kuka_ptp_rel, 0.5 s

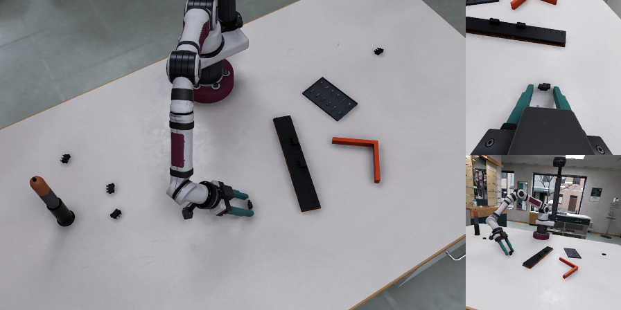R joints 35 64 76 22 76 -159, 442 -121 18, 17 64 -75, 97 -25 0, 41. Camera 888 -409 1184, -44 25 -86, 50 86 -1

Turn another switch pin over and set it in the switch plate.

PTP_REL {A1 1.05, A2 2.09, A3 -2.20, A4 0.31, A5 3.38, A6 -2.78}
GRIP(36.3)
